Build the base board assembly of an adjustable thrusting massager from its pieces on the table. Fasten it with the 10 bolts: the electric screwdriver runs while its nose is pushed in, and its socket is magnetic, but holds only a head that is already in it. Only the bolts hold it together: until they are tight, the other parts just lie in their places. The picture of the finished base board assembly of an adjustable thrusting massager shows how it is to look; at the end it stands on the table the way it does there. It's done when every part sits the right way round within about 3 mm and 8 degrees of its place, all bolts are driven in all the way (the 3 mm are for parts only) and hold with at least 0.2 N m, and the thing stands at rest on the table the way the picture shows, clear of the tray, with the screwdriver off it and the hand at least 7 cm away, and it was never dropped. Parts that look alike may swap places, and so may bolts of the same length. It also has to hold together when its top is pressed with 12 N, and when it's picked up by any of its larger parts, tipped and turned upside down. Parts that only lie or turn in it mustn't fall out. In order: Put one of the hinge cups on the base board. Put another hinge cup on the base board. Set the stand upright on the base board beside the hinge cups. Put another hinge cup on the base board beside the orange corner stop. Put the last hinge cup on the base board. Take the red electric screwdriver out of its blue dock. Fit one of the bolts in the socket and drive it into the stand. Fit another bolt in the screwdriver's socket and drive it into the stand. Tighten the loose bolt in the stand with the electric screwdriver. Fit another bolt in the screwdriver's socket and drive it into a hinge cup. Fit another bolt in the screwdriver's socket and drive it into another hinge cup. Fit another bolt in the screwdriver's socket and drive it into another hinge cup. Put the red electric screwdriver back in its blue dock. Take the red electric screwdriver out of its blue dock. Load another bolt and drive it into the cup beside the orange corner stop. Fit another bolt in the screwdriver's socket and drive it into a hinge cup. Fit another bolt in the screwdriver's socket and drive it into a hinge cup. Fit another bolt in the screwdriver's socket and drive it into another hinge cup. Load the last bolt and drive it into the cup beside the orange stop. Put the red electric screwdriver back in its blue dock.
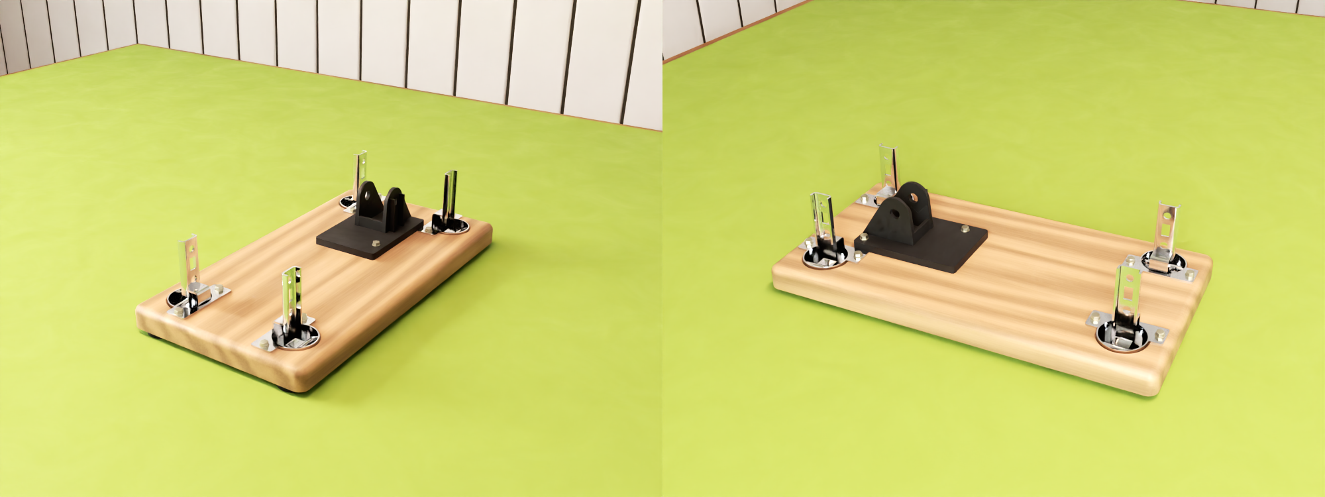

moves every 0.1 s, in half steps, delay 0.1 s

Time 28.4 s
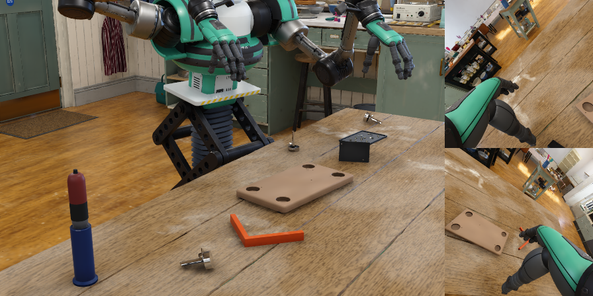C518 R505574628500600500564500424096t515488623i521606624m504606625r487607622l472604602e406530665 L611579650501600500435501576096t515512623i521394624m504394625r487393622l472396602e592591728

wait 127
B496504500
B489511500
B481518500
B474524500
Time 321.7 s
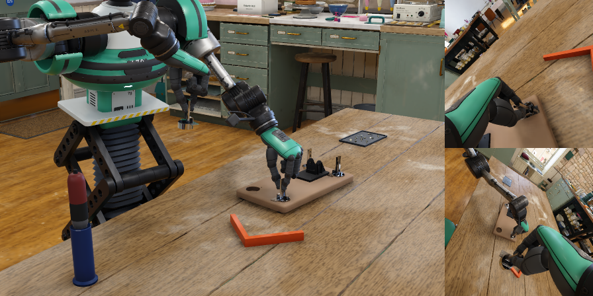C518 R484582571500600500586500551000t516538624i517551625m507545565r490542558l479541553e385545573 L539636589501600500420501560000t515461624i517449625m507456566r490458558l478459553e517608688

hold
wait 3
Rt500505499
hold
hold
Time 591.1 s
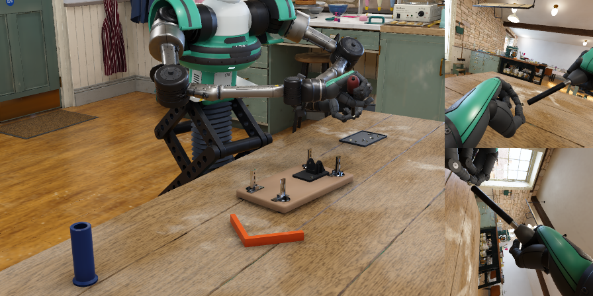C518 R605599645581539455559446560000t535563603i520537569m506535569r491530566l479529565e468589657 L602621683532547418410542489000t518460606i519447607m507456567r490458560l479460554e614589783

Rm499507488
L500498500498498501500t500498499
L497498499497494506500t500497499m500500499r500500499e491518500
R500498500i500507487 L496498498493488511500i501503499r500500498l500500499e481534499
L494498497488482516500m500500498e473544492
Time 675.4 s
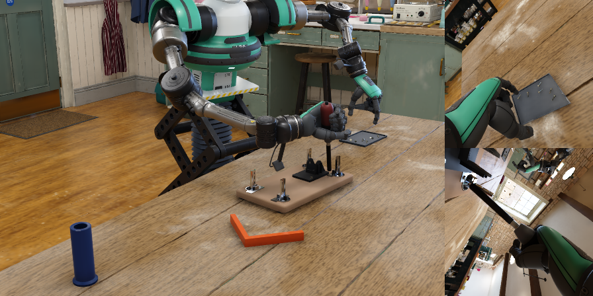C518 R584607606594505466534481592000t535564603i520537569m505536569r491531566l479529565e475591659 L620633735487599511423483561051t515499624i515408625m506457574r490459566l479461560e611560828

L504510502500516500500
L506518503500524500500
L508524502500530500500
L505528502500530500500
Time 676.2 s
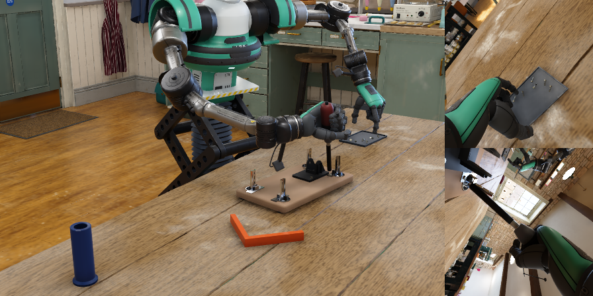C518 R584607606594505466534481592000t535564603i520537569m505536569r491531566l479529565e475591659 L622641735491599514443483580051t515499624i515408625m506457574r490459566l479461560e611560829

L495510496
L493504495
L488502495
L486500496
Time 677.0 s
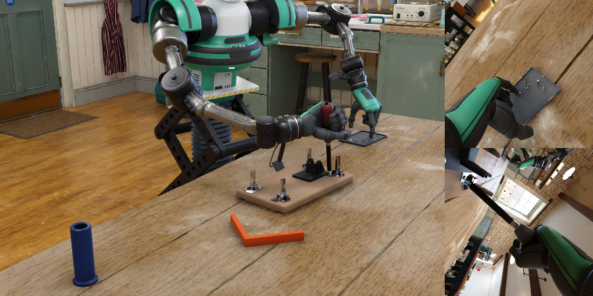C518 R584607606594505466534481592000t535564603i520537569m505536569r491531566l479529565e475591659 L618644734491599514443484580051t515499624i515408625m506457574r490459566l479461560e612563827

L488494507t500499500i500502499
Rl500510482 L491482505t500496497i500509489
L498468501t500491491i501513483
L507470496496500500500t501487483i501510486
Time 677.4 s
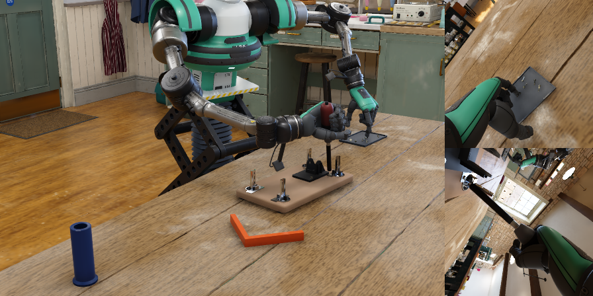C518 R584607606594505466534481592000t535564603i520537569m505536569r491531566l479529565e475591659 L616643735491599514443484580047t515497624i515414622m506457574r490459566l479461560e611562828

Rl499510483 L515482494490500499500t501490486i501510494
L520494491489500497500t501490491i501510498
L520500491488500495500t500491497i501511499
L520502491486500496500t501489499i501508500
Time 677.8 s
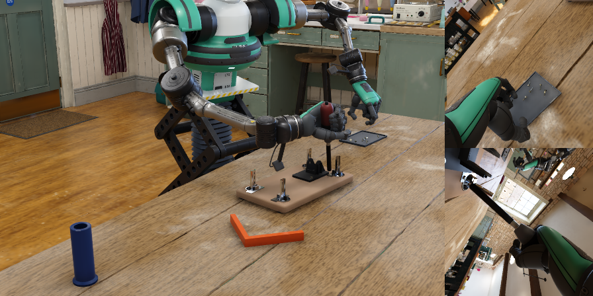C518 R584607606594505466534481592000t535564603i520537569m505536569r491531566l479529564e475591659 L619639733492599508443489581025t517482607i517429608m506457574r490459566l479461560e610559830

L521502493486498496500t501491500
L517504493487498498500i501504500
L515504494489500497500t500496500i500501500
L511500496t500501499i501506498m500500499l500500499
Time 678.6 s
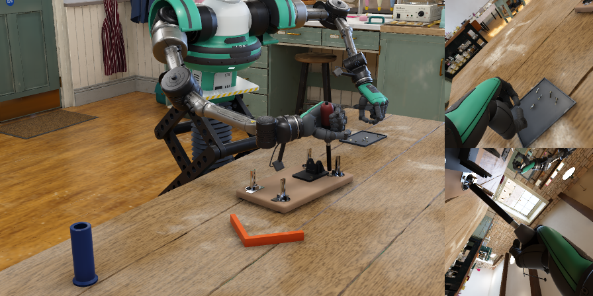C518 R584607606594505466534481592000t535564603i520537569m505536569r491531566l479529564e475591659 L625640730495600496442500582000t518463603i520450602m506457571r490459563l479461557e610558831

Lt500506503m500500502r500500502l500500502
Lt499506504i498491505m500500502r500500502
Lm500500501r500500502l500500501
hold
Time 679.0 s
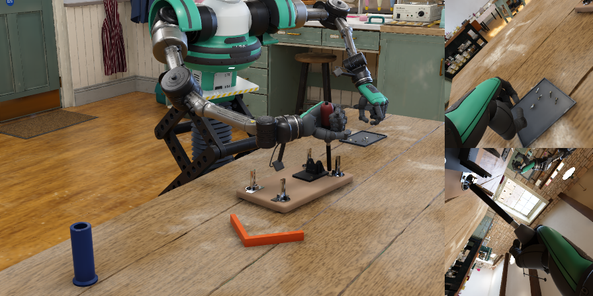C518 R584607606594505466534481592000t535564603i520537569m505536569r491531566l479529564e475591659 L625640730495600496442500582003t518466605i518440607m507457573r490459565l479461558e610558831

hold
hold
Rl499510484
hold
hold
hold
hold
hold
hold
hold
Rm500507489
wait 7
L500502500500498500500
Ri500507488 L496506498500490500500
L494512497500482500500
L490520494500472500500
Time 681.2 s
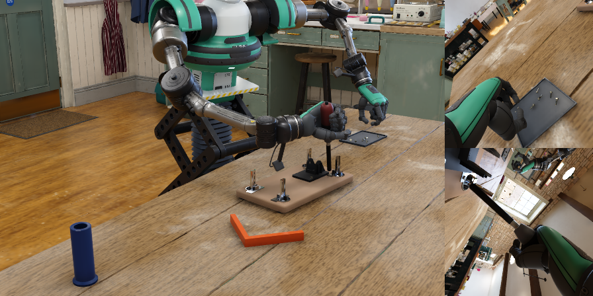C518 R584607606594505466534481592000t535564603i520537569m506536569r491531566l479529565e475591659 L625640730495600496440500580004t517467606i518439608m507457574r490459566l479461559e610559830

L490524494500466500500
L490526494499468498500
L493526495499474498500
Ri501507488 L496526498500486500500
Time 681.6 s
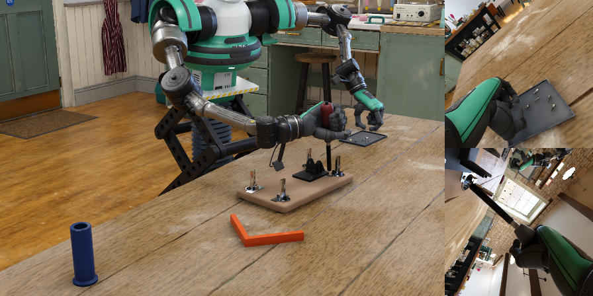C518 R584607606594505466534481592000t535564603i520537569m506536569r491531566l479529565e475591659 L623645728496600494424501565004t517467606i518439608m507457574r490459566l479461559e612565827

L500524500500494500500e505510488
Rl498510484 L500514500
hold
hold
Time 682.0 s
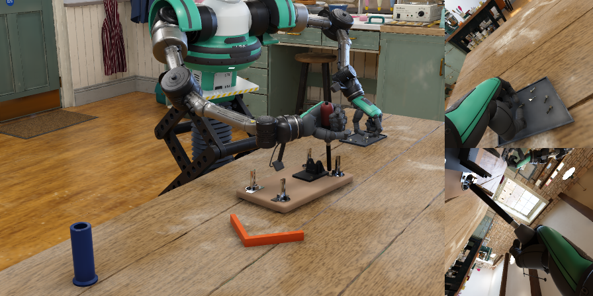C518 R584607606594505466534481592000t535564603i520537569m506536569r491531566l479529565e475591659 L622650728497600494419501559004t517467606i518439608m507457574r490459566l479461559e613568824

Rl499510484
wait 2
L498500501
L498504501
L498506501
L498506501
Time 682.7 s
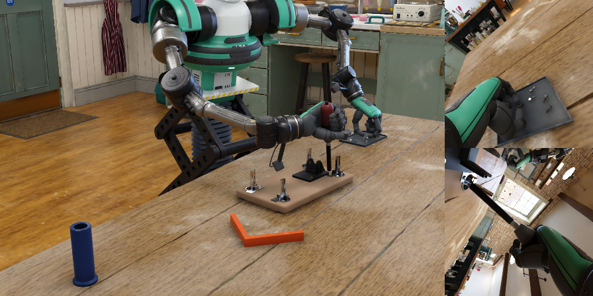C518 R584607606594505466534481592000t535564603i520537569m506536569r491531566l479529565e475591659 L622650728497600494420501559004t517467606i518439608m507457574r490459566l479461559e612568824

L498504501
Rl499510483 L500504500
L500506500
L500500500
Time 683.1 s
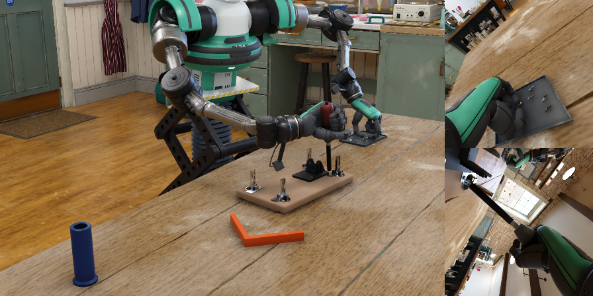C518 R584607606594505466534481592000t535564603i520537569m506536569r491531566l479529565e475591659 L622651728497600494420501559004t517467606i518439607m507457574r490459566l479461559e613569824

Rm499507489
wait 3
Li500499501
hold
Lt500498500i500501500
L499500503i500502499r500500499
Lt501496498i501504498m500500497r500500497l500500498
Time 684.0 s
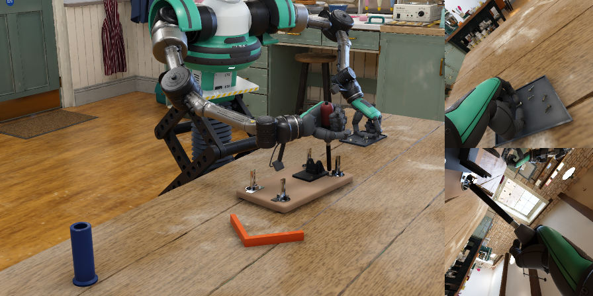C518 R584607606594505466534481592000t535564603i520537569m505536569r491531566l479529565e475591659 L622651728497600494420501559004t517466606i518439608m507457574r490459566l479461559e613569824

Lt501497499l501500497
Ri501507489 Lm500500497r500500497
Lt500499500i500501500m500500497r500500497l501499498
Li500501500m500500497r500500497l500500498
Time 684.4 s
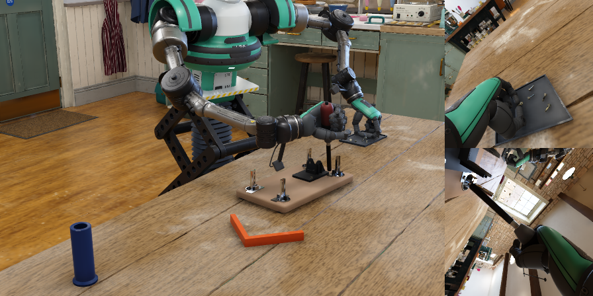C518 R584607606594505466534481592000t535564603i520537569m505536569r491531566l479529565e475591659 L622652728497600494420501559000t518463605i519443606m507457571r490459563l479461557e612569824

Lt500499499i500501500m500500497r500500497l500500498
Li500501500m500500497r500500497l500500498
Lt500499500i500501500m500500497r500499498l500499498
Lt500499500i500501500m500499498r500499498
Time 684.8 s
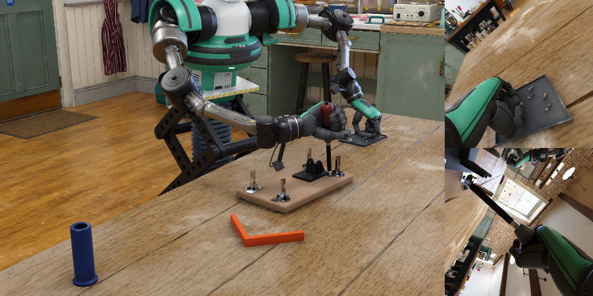C518 R584607606594505466534481592000t535564603i520537569m505536569r491531566l479529565e475591659 L622651728497600494420501559000t518462604i519444606m507457567r490460560l479460554e612569824

Rm500507489 Li500501500l500499499
Lt500499500r500499499
Lt500499500i500501500
Lt500499500i500501500
L500500500t500499500
Ri501506488 L500502500t500498500i500502500
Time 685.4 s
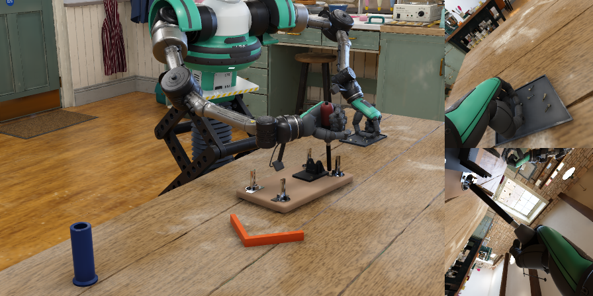C518 R584607606594505466534481592000t535564603i520537569m506536569r491531566l479529565e475591659 L622651728497600494420501559000t518460605i519446606m507456565r490458558l478459552e612569824

hold
hold
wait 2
Lt500498499
hold
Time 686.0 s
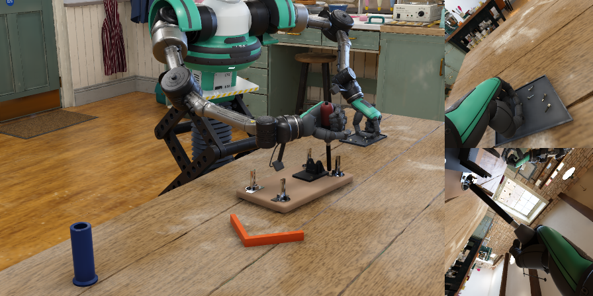C518 R584607606594505466534481592000t535564603i520537569m506536569r491531566l479529565e475591659 L622652728497600494420501559000t518460605i519446607m507456565r490458558l478459552e613569824

hold
hold
Le496510505
L499500503
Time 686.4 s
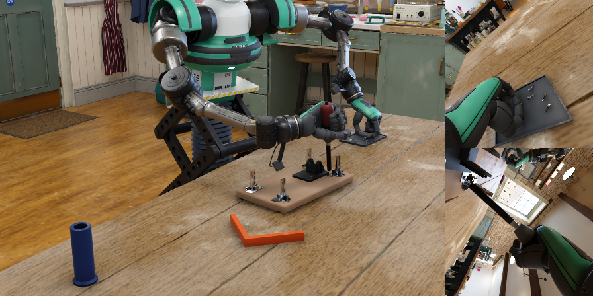C518 R584607606594505466534481592000t535564603i520537569m506536569r491531566l479529565e475591659 L622652728497600494420501559000t518460605i519446607m507456565r490458558l478459552e613569824

L499496503t500499500
L501488502m500500501l500500501
L500482500r500500501
L500476500
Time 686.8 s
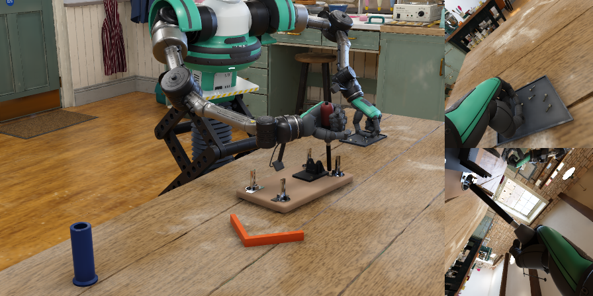C518 R584607606594505466534481592000t535564603i520537569m506536569r491531566l479529565e475592659 L622650728497600494419501559000t518460605i519446607m507456565r490458558l478459553e612569825

L499470498m500500501
L500474500r500500501l501501501
hold
L500496500m500500501
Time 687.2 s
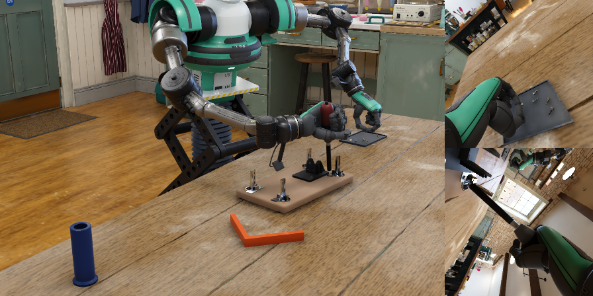C518 R584607606594505466534481592000t535564603i520537569m506536569r491531566l479529565e475591659 L622645728497600494419501559000t518460605i519446607m507456566r490458559l479459554e612567826

hold
hold
hold
hold
hold
Ri500507488
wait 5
L498492497498500501500
L495480491494498501500
R498488501 L489472481488494502500
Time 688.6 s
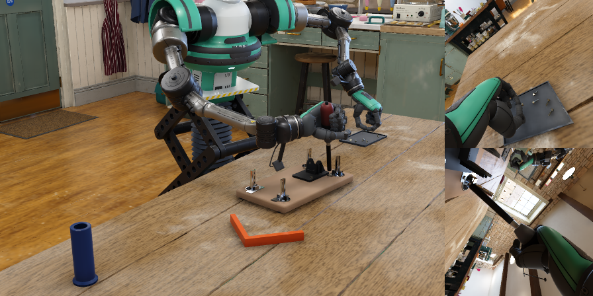C518 R584607606594505466534481592000t535564603i520537569m506536569r491531566l479529565e475592659 L622644727496600493419501559000t518460605i519446607m507456567r490458559l479460554e612567826

R498468501 L482474469478490506500
R498446501 L476476458472486507500
R499424503 L473478453469484506500
R509420516506500499500i501506488 L474478450467484507500
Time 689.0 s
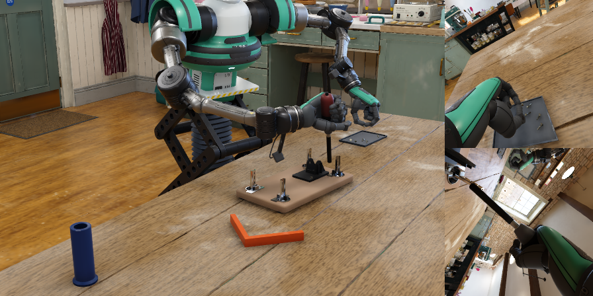C518 R584599606594505466534481592000t535564603i520537569m506536569r491531566l479529565e472590658 L618639719494597476415507552000t518460605i519446607m507456567r490458559l479460554e612567825

R525440541519498496500 L474478450467486507500
R541466564528498496500 L472480451467486507500
R550486575531498494500 L472480451467486507500
R552494579533498493500 L472478451465486508500
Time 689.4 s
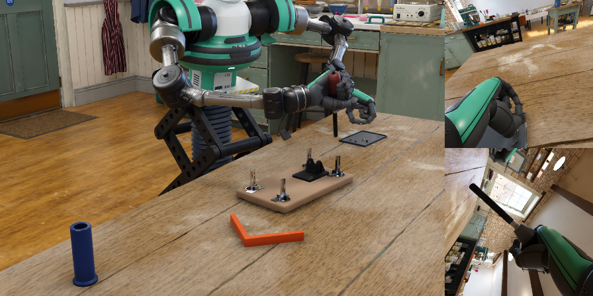C518 R590588616594507467533467588000t535564603i520537569m506536569r491531566l479529565e469590657 L612634708493588453409513540000t518460605i519446607m507456567r490458559l479460554e612573822

R551496582535498494500 L474478450467484507500
R549496582534498495500 L474478450467484507500
R547502579531500494500 L471480450467484507500e492550465
R540510571525500495500 L471480450467486507500
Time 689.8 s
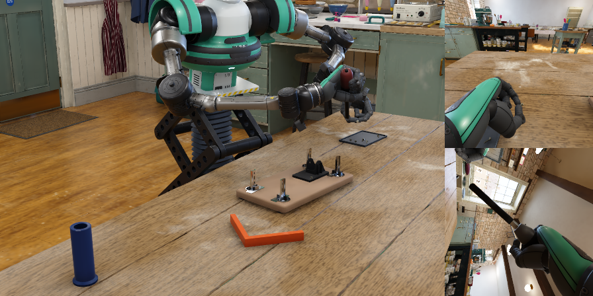C518 R601588633595510471530445578000t535564603i520537569m506536569r491531566l479529565e472596661 L607629696494574433405516526000t518460605i519446607m507456567r490458559l479460554e611583817

R530520561514500497500 L472478447469486506500i500501500
R518526552506498499500 L475478452475488505500
R511526540 L482474460486494503500
R506520527 L490478474494498501500
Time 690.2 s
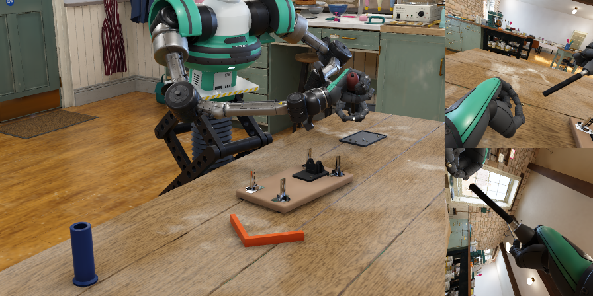C518 R607593645595510472528437572000t535564603i520537569m506536569r491531566l479529565e476603667 L601624685498559419402516514000t518460605i519446607m507456567r490458559l479460554e608595808

R503510514 L496488489
hold
R500498500501500502500
hold
hold
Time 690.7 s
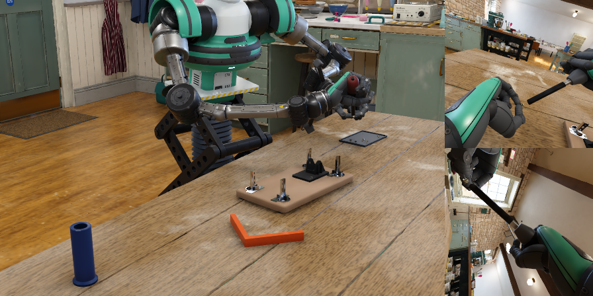C518 R608595648595511472528437572000t535564603i520537569m506536569r491531566l479529565e476605669 L601621683498558418402516513000t518460605i519446607m507456567r490458559l479460554e607597805

hold
hold
hold
hold
hold
hold
Rm499507489
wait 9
L497498499500498500500t500498499i500502499
L497498499499490503500m500500499r500500499l500500499
Rm500507489 L496498498497482506500t500497499l500499499
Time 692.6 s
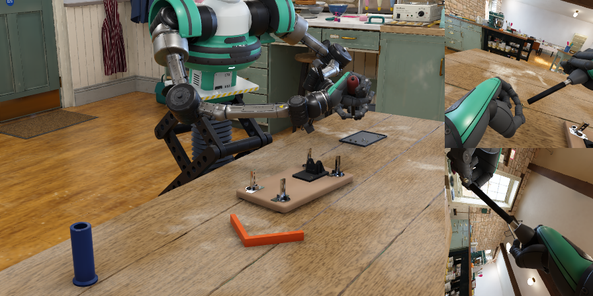C518 R608595648595511472528437572000t535564603i520537569m505536569r491531566l479529565e476605669 L601621683499558418402515512000t518460605i519446607m507456567r490458559l479460554e607597804

L496498498495474512500i500503499m500500498l500499499
L496496498495470515500r500499499e481532462
L495496496495468515500l500500499
L494496494495472512500i501503498
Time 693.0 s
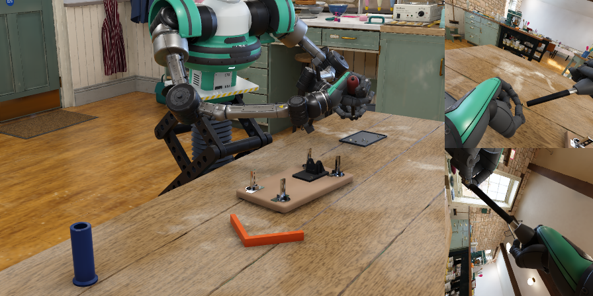C518 R608595648595511472528437572000t535564603i520537569m505536569r491531566l479529565e476605669 L600621682510555417401507492000t518459606i519447607m507456565r490458558l479459553e604603799

L494496494497480506500
L497496495498488504500
L498494497
Ri501507489 L498494497
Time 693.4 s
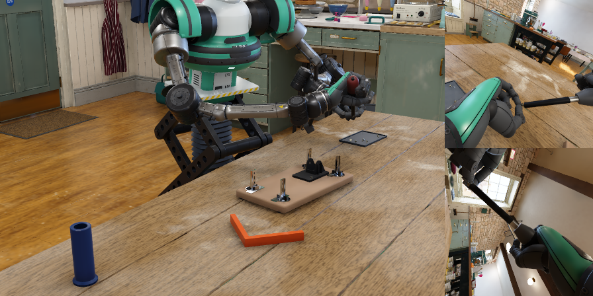C518 R607595648595511472528437572000t535564603i520537569m505536569r491531566l479529565e476605669 L600620681518554418402501480000t518459606i519447607m507456565r490457558l478459552e600608792

L498496497
L498498497501502497500
L499498498502508492500
L500498500502516487500
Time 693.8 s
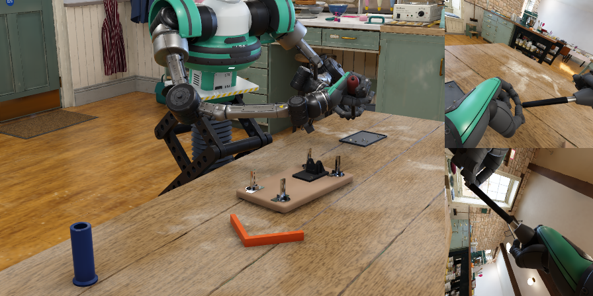C518 R608595647595511472528437572000t535564603i520537569m505536569r491531566l479529565e476605669 L600620680518554418402503481000t517459606i519447607m507456565r490457558l478459552e600608791

L501496502503520485500
L501496502504518479500e519480517
L501498502502508471500t501497498
L500500500501500465500
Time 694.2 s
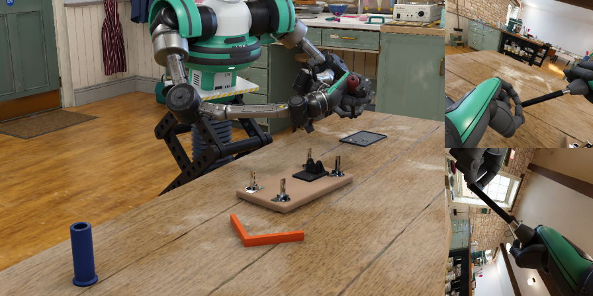C518 R608595648595511472528437572000t535564603i520537569m505536569r491531566l479529565e476605669 L600619680515554417402517493000t517459606i519447607m507456565r490457558l478459552e603605795

L497500499500492463500
L498498501499492470500t501497499
L500498500501506493500
L503498501504520516500
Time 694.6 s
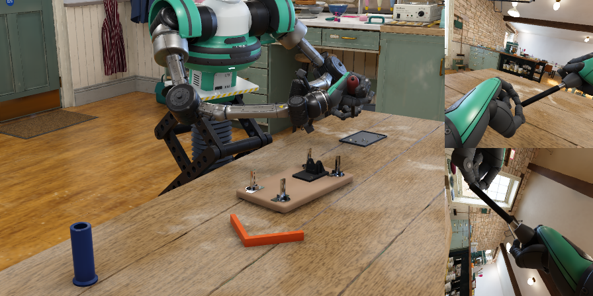C518 R607595648595511472528436572000t535564603i520537569m505536569r491531566l479529565e476605669 L600619680529549418408538490000t518459606i519447607m507456565r490457558l478459552e601607793

L504498502508526526500e531458535
L503496501507526528500
L502496499507526528500
L500498500507524528500
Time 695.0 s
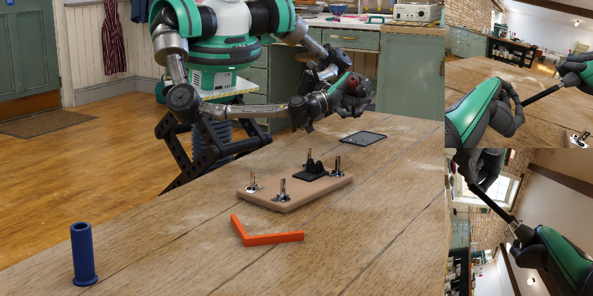C518 R608595648595511472528437572000t535564603i520537569m505536569r491531566l479529565e476605669 L600619680505556417403521509000t518459606i519447607m507456565r490457558l478459552e607600799

L503498501507522524500
L502498499504516516500
Ri500506488 L500496500499500498500
L498498501496484484500
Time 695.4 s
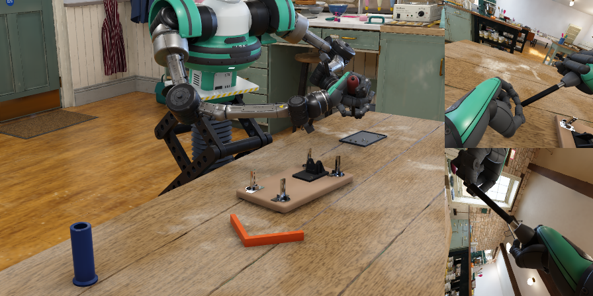C518 R608595647595511472528437572000t535564603i520537569m505536569r491531566l479529565e476605669 L600619680486558420403507522000t518459606i519447607m507456565r490457558l478459552e610593804

L496498500493478476500
L496498498495478475500
L496498498493480476500e482530469
L497498499494482481500
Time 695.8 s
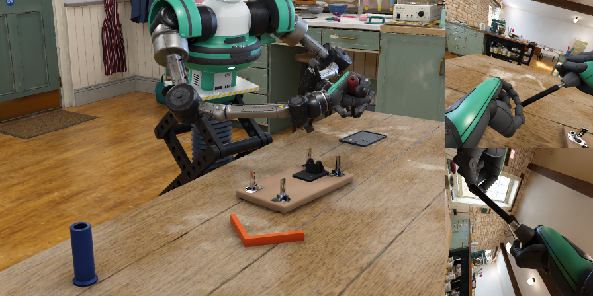C518 R607595647595511472528437572000t535564603i520537569m505536569r491531566l479529565e476605669 L600619680507556417403522507000t518459606i519447607m507456565r490457558l478459552e607599800

L497496499496490489500
Ri501506488
L499496498499498498500
hold
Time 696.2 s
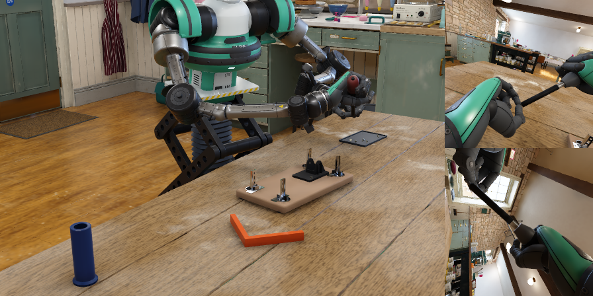C518 R608595647595511472528436572000t535564603i520537569m505536569r491531566l479529565e476605669 L600619680515553417404529501000t518459606i519447607m507456565r490457558l478459552e605602797

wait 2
L500498500i500502499
Lt501498499m500500501r500501500l500500501
L501500502i500501499m500500502r500501501
L500502504t501499499m500500503r500501502l501501502
Rr499510486 L501504506i500501500r500501502l501501502
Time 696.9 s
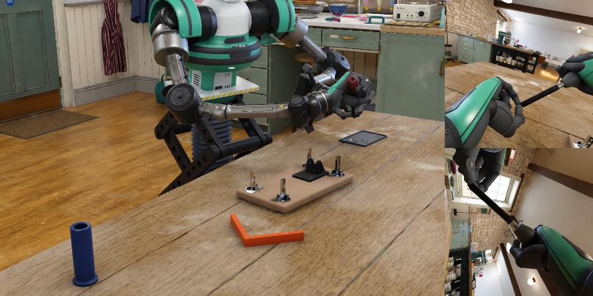C518 R608595647595511472528437572000t535564603i520537569m505536569r491531566l479529565e476605669 L600619680516553417404529500000t518459606i519447607m507456566r490458558l478459553e605603797

L503506510m500500502r500501502l501501502
L502508512t500499500m500500502r500500502l500500502
L502510512
L500508509m500500502
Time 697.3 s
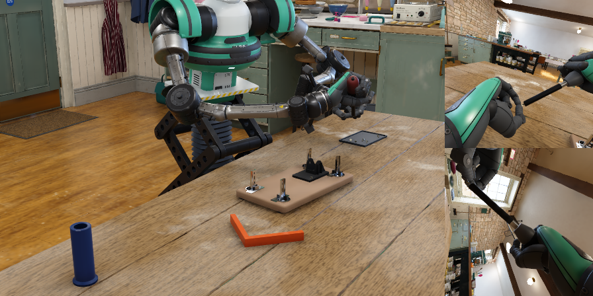C518 R608595648595511472528437572000t535564603i520537569m505536569r491531566l479529565e476605669 L601620682516553417405530500000t518460606i519447608m507456569r490459561l479460555e605602798

Lt499499500r500500501l500500501
hold
Rr498509485
hold
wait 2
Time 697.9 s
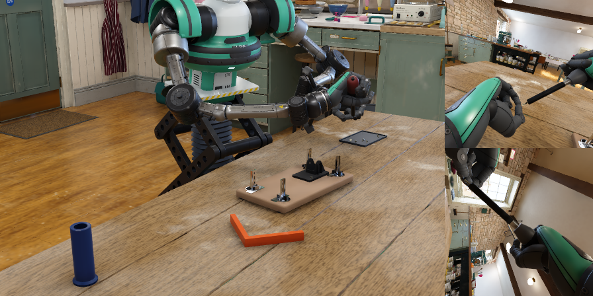C518 R608595648595511472528437572000t535564603i520537569m505536569r491531566l479529565e476605669 L601621683516553417404530500000t518459606i519447608m507456570r490459562l479460557e605602800

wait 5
Lr500501501
hold
Rr499509485
hold
hold
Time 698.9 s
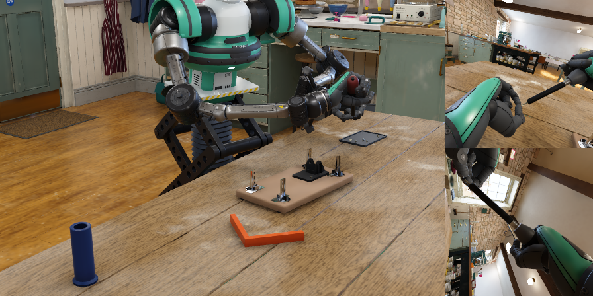C518 R608595648595511472528437572000t535564603i520537569m505536569r491531566l479529565e476605669 L601621683516553417404530500000t518459606i519447608m507456570r490460563l479460557e605602799

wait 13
Ri501507489
hold
hold
hold
hold
hold
hold
hold
hold
hold
Lm499500501
